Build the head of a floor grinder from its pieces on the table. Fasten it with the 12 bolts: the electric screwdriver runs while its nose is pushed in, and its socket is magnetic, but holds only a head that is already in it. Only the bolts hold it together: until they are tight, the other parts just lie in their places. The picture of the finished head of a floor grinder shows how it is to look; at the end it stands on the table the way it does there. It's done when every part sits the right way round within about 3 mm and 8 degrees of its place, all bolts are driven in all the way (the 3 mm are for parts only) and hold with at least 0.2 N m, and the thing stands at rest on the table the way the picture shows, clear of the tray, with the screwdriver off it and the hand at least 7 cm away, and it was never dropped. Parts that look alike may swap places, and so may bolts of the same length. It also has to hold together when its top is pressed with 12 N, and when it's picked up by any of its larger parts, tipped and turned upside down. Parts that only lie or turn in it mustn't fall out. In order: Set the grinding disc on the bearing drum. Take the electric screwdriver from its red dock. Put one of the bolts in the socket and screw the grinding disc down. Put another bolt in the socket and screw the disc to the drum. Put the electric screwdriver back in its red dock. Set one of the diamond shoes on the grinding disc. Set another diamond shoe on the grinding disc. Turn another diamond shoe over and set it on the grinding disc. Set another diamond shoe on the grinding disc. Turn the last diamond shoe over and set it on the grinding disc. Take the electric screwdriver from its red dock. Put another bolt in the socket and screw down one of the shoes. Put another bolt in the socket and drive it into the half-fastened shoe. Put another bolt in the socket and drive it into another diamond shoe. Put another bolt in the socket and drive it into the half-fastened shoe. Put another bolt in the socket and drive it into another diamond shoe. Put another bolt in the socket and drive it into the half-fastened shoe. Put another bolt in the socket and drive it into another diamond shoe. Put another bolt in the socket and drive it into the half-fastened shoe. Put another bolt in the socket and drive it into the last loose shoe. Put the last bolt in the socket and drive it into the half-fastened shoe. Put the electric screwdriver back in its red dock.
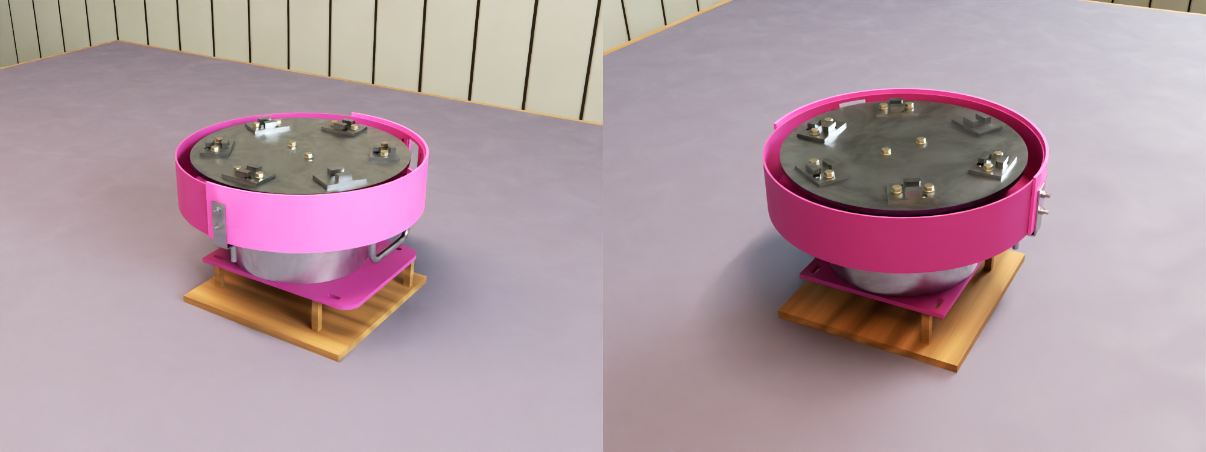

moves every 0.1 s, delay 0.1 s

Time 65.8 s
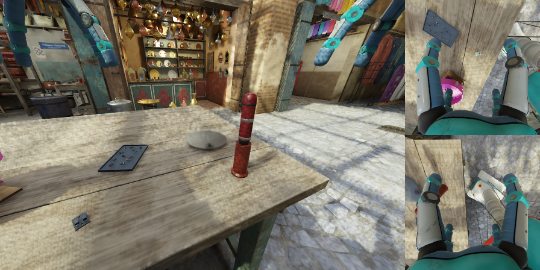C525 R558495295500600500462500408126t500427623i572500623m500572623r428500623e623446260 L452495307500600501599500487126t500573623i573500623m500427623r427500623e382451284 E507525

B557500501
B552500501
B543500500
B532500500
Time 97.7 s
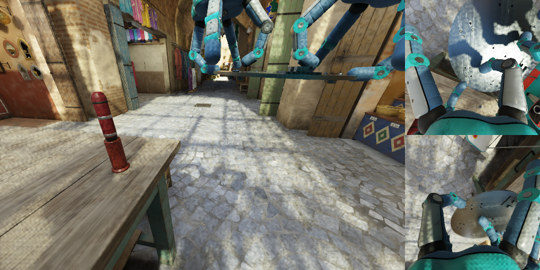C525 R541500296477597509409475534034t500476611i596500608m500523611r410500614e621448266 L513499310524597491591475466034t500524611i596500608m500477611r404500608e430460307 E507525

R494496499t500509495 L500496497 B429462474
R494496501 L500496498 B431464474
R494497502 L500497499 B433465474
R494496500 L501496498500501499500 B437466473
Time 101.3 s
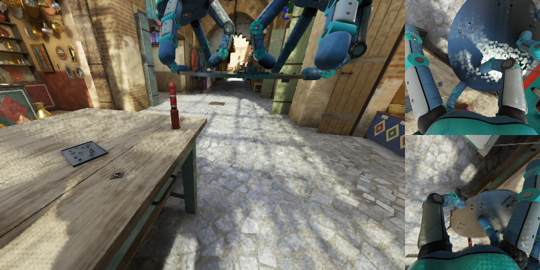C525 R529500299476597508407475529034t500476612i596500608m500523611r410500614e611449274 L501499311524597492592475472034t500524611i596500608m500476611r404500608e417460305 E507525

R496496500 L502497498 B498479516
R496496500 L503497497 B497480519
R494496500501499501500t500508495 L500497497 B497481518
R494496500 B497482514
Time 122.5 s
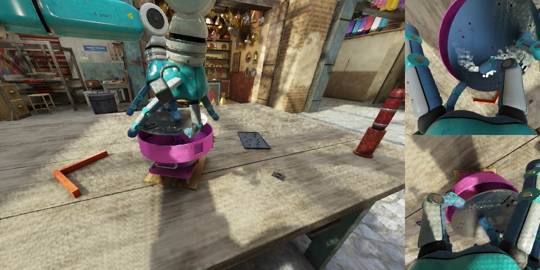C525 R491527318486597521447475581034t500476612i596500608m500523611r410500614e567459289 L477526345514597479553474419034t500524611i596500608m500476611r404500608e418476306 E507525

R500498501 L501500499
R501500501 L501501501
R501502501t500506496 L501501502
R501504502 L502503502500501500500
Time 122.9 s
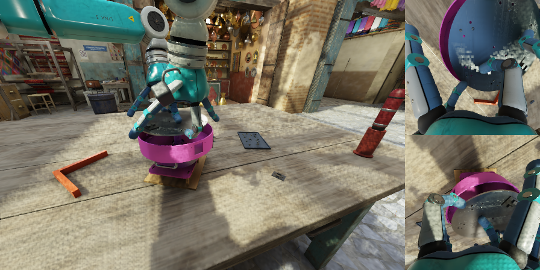C525 R492528318486597521447475581033t500477612i596500608m500523611r410500614e567460289 L477527346514597478553474419032t500524611i596500608m500478611r404500608e418476306 E507525

R500504503 L502505502m500507495
R500503503 L502505502
R499502503t500504497 L502503501
R499501502 L502500499m500505496
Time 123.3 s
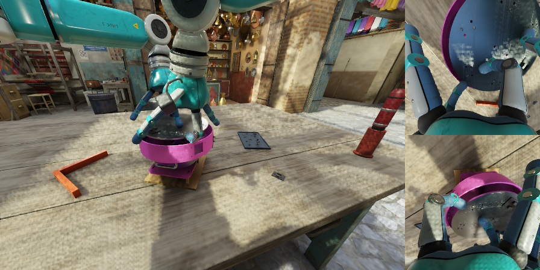C525 R492531319486597521447475581032t500478611i596500608m500523611r410500613e567462289 L478530348514597478553474419032t500524611i596500608m500478611r404500608e421478306 E507525

R500499501t500503497 L502499499
R500498501 Lm500505496
Rt500503498
Lm500505496
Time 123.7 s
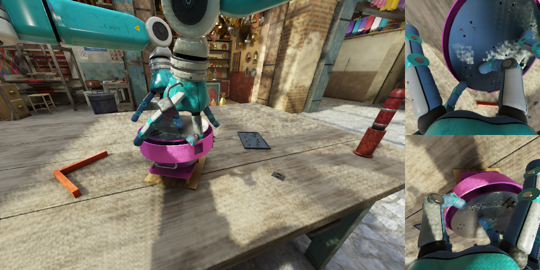C525 R492532320486597521447475581033t500477611i596500608m500523611r409500613e567463289 L478531348514597478553474419033t500524611i596500608m500478611r404500608e421478307 E507525

Rt500503498
Lm500505496
Rt500503498
hold
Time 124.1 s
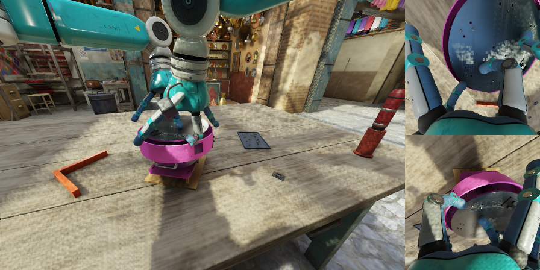C525 R492532320486597521447474581033t500477611i596500608m500523611r409500613e567463289 L478531348514597478553474419033t500524611i596500608m500477611r404500608e421478307 E507525

Lm500505497
Rt500503498
hold
Lm500505497
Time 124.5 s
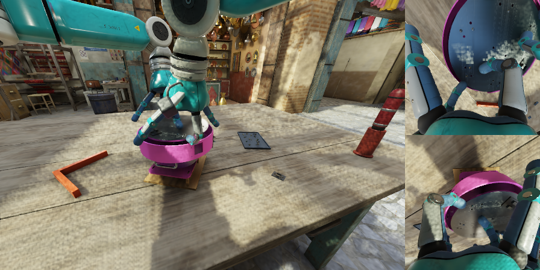C525 R492532320486597522447474581033t500477611i596500608m500523611r409500613e567463289 L478531348514597478553474419034t500524611i596500608m500477611r404500608e421478307 E507525

Rt500503498
hold
Lm500504497
Rt500503498
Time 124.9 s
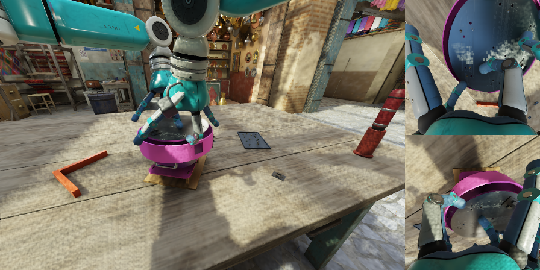C525 R492532320486597522447474581034t500476611i596500608m500523611r409500613e567463289 L478531348514597478553474419034t500524611i596500608m500477611r404500608e421478307 E507525

hold
hold
hold
hold
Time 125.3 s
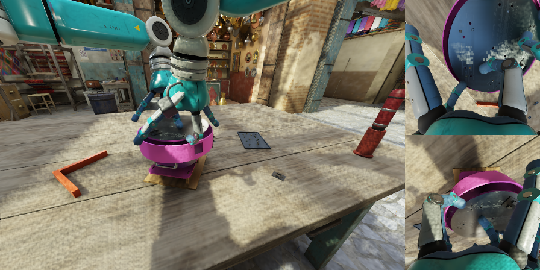C525 R492532320486597522447474581034t500476611i596500608m500523611r409500613e567463289 L478531348514597478552474419034t500524611i596500608m500476611r404500608e421478307 E507525

hold
hold
hold
L500498499
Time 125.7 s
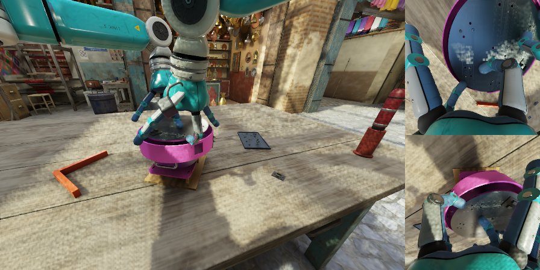C525 R492532320486597522447474581034t500476611i596500608m500523611r409500613e567463289 L478531348514597478552474419034t500524611i596500608m500476611r404500608e421478307 E507525

R501497499 L500499499
R501498499t500502498 L500500499
L500501499
L500502499
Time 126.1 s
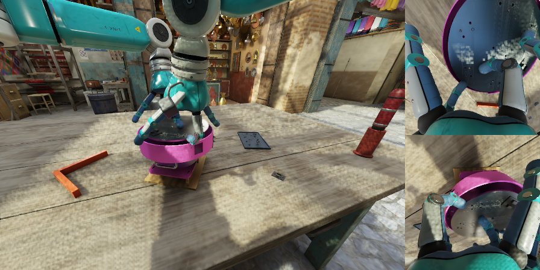C525 R492532320486597522447474581033t500476611i596500608m500523611r409500613e567463289 L478532348514597478553474419034t500524611i596500608m500476611r404500608e421478307 E507525

R500499499 L499502499m500505498
L500501498
L500500498m500504498
hold
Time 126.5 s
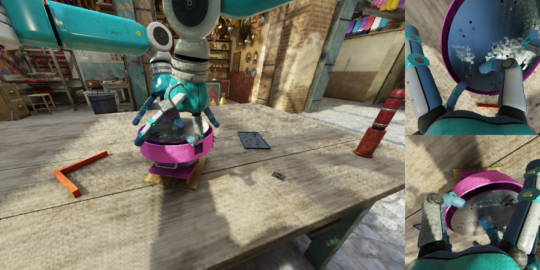C525 R492532320486597522447474581034t500476612i596500608m500523611r409500613e567463289 L478533348514597478553474419034t500524611i596500608m500477611r404500608e421479306 E507525

Rt500503498
hold
hold
hold
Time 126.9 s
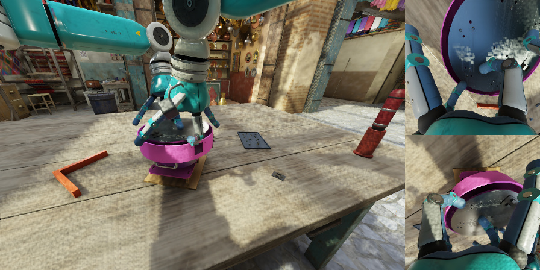C525 R492532320486597522447474581034t500476612i596500608m500523611r409500613e567463289 L478533348514597478553474419033t500524611i596500608m500477611r404500608e421479307 E507525

Lm500503498
hold
hold
hold
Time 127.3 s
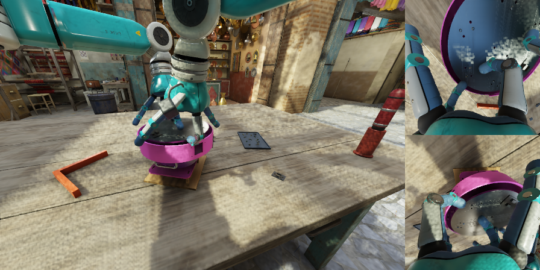C525 R492532320486597522447474581034t500476612i596500608m500523611r409500613e567463289 L478533348514597478553474419034t500524611i596500608m500477611r404500608e421479307 E507525

hold
Lm500503498
Rt500504498
hold
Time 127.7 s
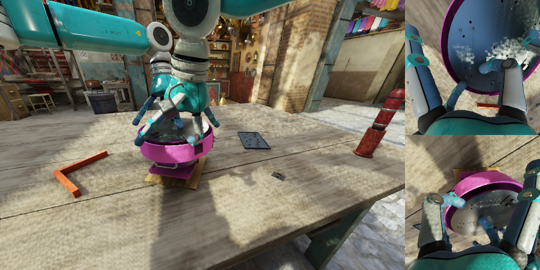C525 R492532320486597522447474581034t500476612i596500608m500523611r409500613e567463289 L478533348514597478553474419034t500524611i596500608m500477611r404500608e421479307 E507525

hold
Lm500503498
R500498499
hold
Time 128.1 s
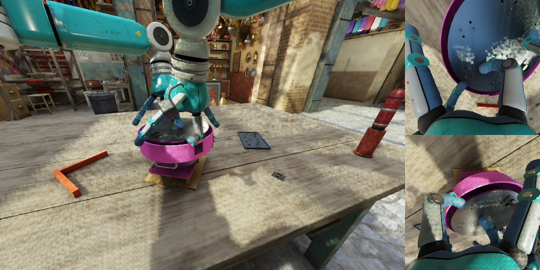C525 R492532320486597522447474581034t500476612i596500608m500523611r409500613e567463289 L478533348514597478553474419034t500524611i596500608m500477611r404500608e421479307 E507525

hold
hold
Lm500502499
hold
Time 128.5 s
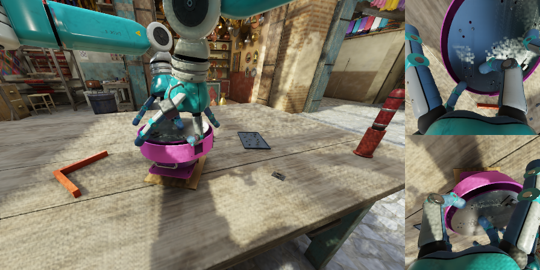C525 R492532320486597522447474581033t500476612i596500608m500523611r409500613e567463289 L478533348514597478553474419034t500524611i596500608m500477611r404500608e421479307 E507525

Rt500503498
hold
hold
hold
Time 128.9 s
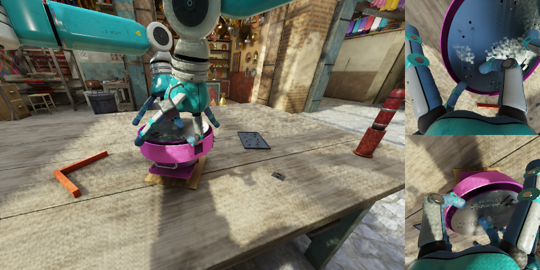C525 R492532320486597522447474581033t500476612i596500608m500523611r409500613e567463289 L478533348514597478553474419034t500524611i596500608m500476611r404500608e421479307 E507525

hold
hold
hold
Rt500502497
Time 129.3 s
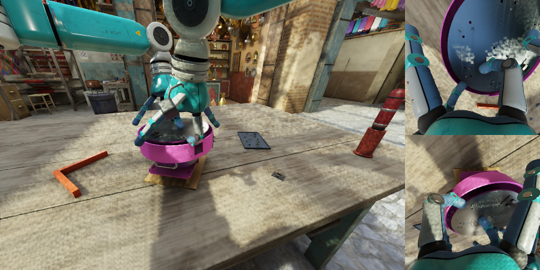C525 R492532320486597522447474581033t500476612i596500608m500523611r409500613e567463289 L478533348514597478553474419034t500524611i596500608m500476611r404500608e421479307 E507525

hold
hold
hold
hold
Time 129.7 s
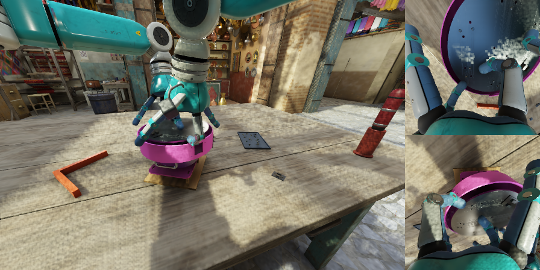C525 R492532320486597522447474581034t500476611i596500608m500523611r409500613e567463289 L478533348514597478553474419034t500524611i596500608m500476611r404500608e421479307 E507525

hold
Rt500503499
hold
hold
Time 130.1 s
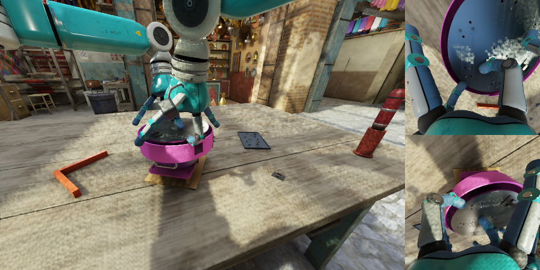C525 R492532320486597522447474581034t500476611i596500608m500523611r409500613e567463289 L478533348514597478553474419034t500524611i596500608m500476611r404500608e421479307 E507525

hold
hold
L500499500
R501497499t500502498 L499499500
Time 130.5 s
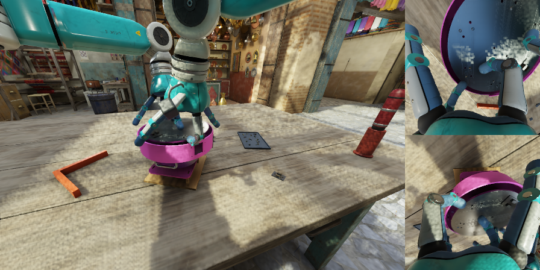C525 R492532320486597522447474581033t500476611i596500608m500523611r409500613e567463289 L478533348514597478553474419034t500524611i596500608m500477611r404500608e421479307 E507525

hold
R500497498
R500497497
R501497497
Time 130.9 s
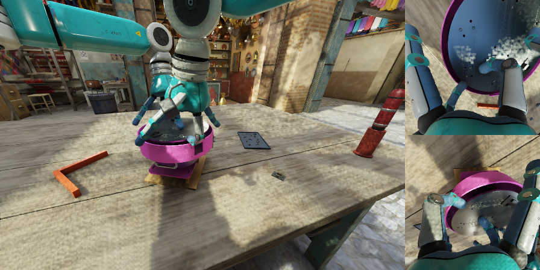C525 R493532320486597522447474581033t500477611i596500608m500523611r409500613e568463289 L478533348514597478553474419033t500524611i596500608m500478611r404500608e421479307 E507525

R502498497 L500498499m500499500
R502498497t500501499
L499498500
R500499498t500499501
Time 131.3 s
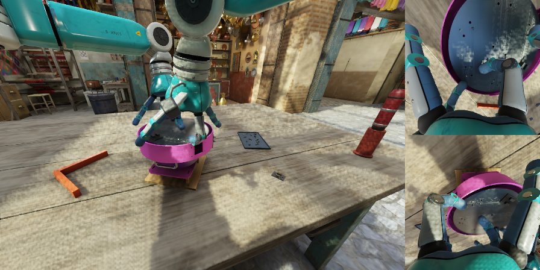C525 R493532319486597522447474581032t500478610i596500608m500523611r409500613e568463289 L478533348514597478553474419033t500524611i596500608m500477611r404500608e421479307 E507525

L498498501
R500499497 L498498501m500499501
R501498497 L498497502
R501496498t500499500 L498495502
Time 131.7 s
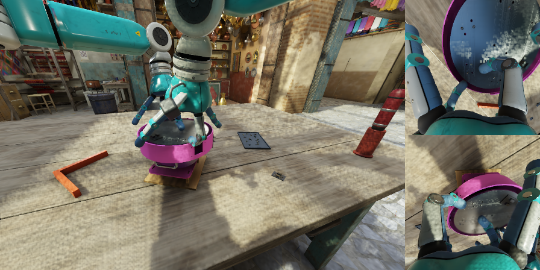C525 R493532318486597521447474581033t500477611i596500608m500523611r409500613e569463289 L477533349514597478553474419033t500524611i596500608m500477611r404500608e421479307 E507525

R500493498 L499492502
R500489498 L500489501m500499500
R500483499 L500484500
R500479500 L499479499
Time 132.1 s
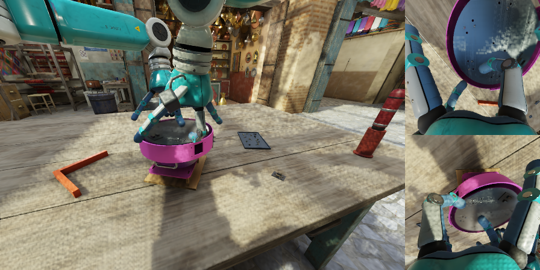C525 R493529318486597522447474581034t500476611i596500608m500523611r409500613e569461289 L477530350514597478552474419034t500524611i596500608m500477611r404500608e422478307 E507525

R500478500 L499477499
R500479500 L500479499
R500486499e500490498 L500485499
R500494499
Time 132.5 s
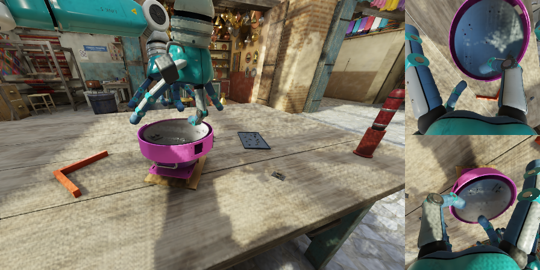C525 R493520318486597522447474581034t500476611i596500608m500523611r409500613e570457288 L477521350514597478553474419034t500524611i596500608m500476611r404500608e422473307 E507525

hold
hold
hold
hold
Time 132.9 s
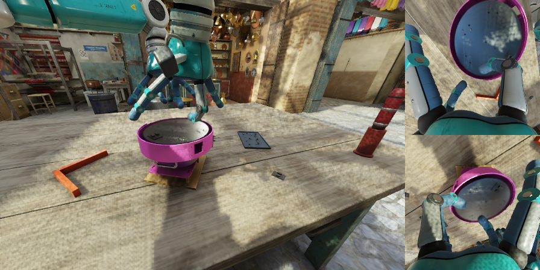C525 R493519318486597522447474581034t500476611i596500608m500523611r409500613e570455288 L477520350514597478553474419034t500524611i596500608m500476611r404500608e422472307 E507525

hold
R500498499
hold
hold
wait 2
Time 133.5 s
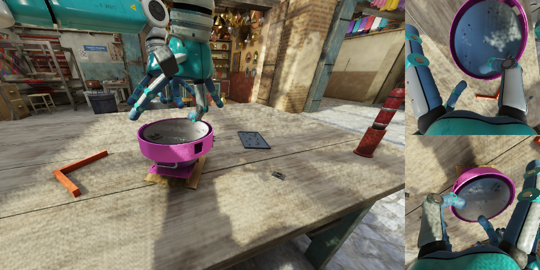C525 R494519318486597521447474581034t500476611i596500608m500523611r409500613e570455288 L477520350514597478553474419034t500524611i596500608m500476611r404500608e422472307 E507525

hold
hold
hold
hold
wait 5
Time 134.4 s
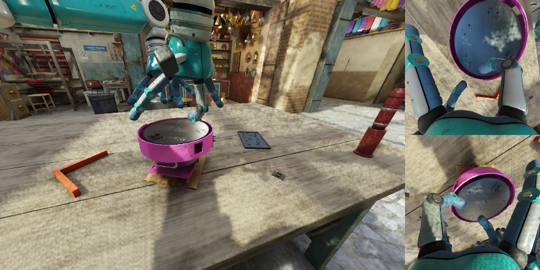C525 R494519318486597522447474581034t500476611i596500608m500523611r409500613e570455288 L477520350514597478553474419034t500524611i596500608m500476611r404500608e422472307 E507525

hold
hold
hold
hold
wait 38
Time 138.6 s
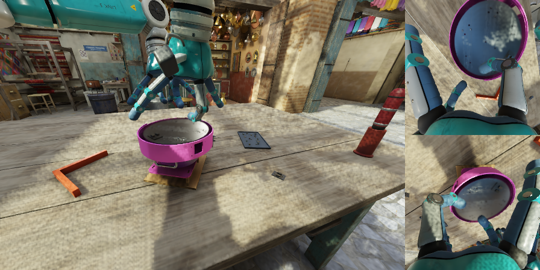C525 R494519318486597522447474581034t500476611i596500608m500523611r409500613e570455288 L477520350514597478553474419034t500524611i596500608m500476611r404500608e422472307 E507525

hold
hold
hold
hold
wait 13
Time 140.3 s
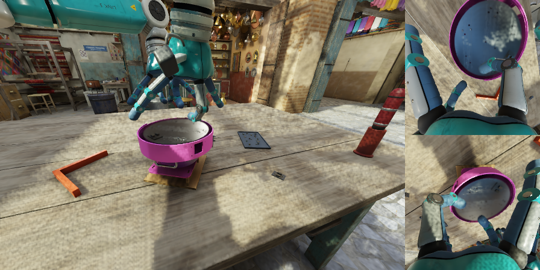C525 R494519318486597522447474581034t500476611i596500608m500523611r409500613e570455288 L477520350514597478553474419034t500524611i596500608m500476611r404500608e422472307 E507525

hold
hold
hold
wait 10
R500498499
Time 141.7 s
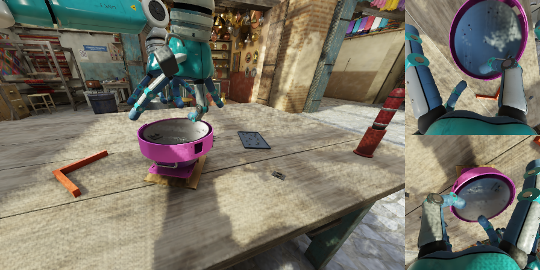C525 R494519318486597522447474581034t500476611i596500608m500523611r409500613e570455288 L477520350514597478553474419034t500524611i596500608m500476611r404500608e422472307 E507525

R503495497
R508491495
R518486493499500499500
R528484489497500498500
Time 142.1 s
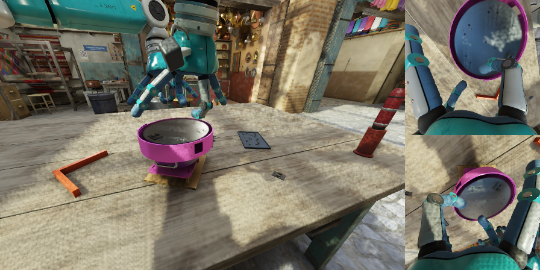C525 R496517317486597521447475581034t500476611i596500608m500523611r409500613e572454288 L477520350514597478553474419034t500524611i596500608m500476611r404500608e422472307 E507525

R538486486496500498500
R543489484496500497500
R543491483496500497500e537491488
R542492483496500497500
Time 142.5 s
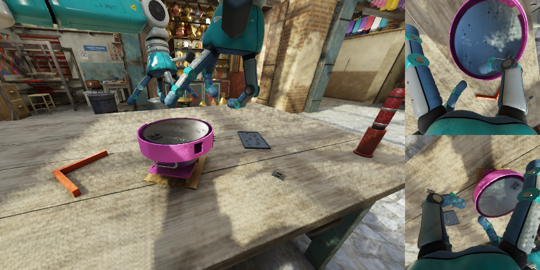C525 R513511311490598516446481582034t500476611i596500608m500523611r409500613e586450285 L477520350514597478553474419034t500524611i596500608m500476611r404500608e422472307 E507525

R545491484496500497500
R548490485495500497500
R547492484495500497500
R545492484496500497500e535494477
